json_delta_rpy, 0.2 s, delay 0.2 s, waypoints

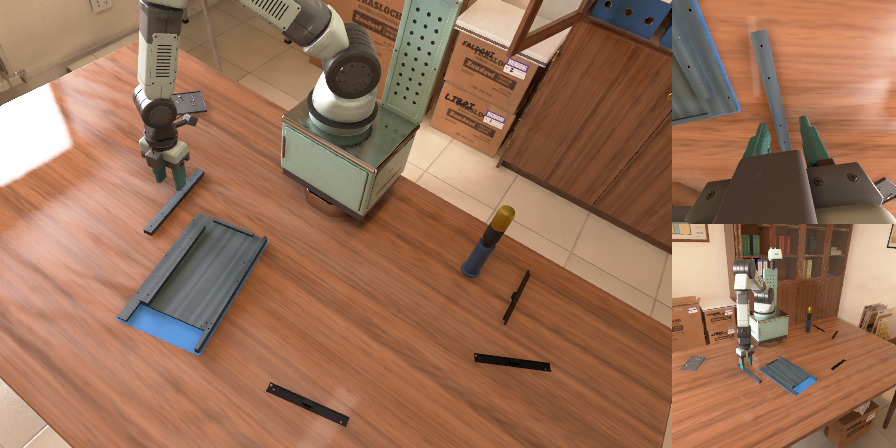R 299 -298 826, 0 0 -100, 22 -98 0, 43. Camera 781 397 1703, -56 -28 -78, -57 81 12

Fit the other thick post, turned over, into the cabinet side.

{"arm": {"position": {"x": 1.2, "y": 7.0, "z": -15.0}, "rotation": {"roll": -0.2, "pitch": -0.1, "yaw": 0.1}, "grip": 0.38}}
